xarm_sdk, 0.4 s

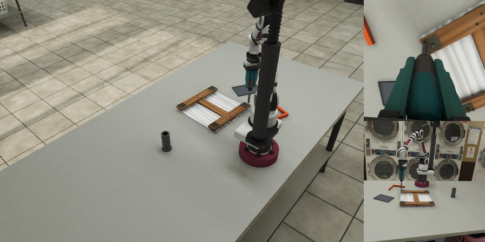R 220 -255 151, 0 0 -100, 63 77 0, 27. Camera -442 906 975, 55 -55 -62, -73 -68 -5
arm.set_servo_cartesian([220.4, -254.8, 151.2, 179.9, -0.2, 140.7])
arm.set_gripper_position(287)

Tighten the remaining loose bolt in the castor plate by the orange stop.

arm.set_servo_cartesian([217.7, -253.2, 142.4, 179.9, -0.2, 140.7])
arm.set_gripper_position(0)
